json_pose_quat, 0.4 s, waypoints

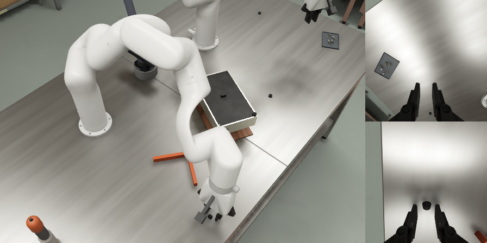R 625 -313 27, 1 -14 -99, -100 -8 0, 32. L 430 560 199, 0 0 -100, -46 -89 0, 23. Camera 857 -725 1065, -41 46 -79, 74 67 0
{"right": {"position": [0.625, -0.313, 0.027], "rotation": [0.047, 0.734, -0.676, 0.050], "gripper": 0.032}, "left": {"position": [0.430, 0.560, 0.199], "rotation": [0.000, -0.971, 0.239, -0.002], "gripper": 0.023}}

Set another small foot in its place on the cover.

{"right": {"gripper": 0.009}}
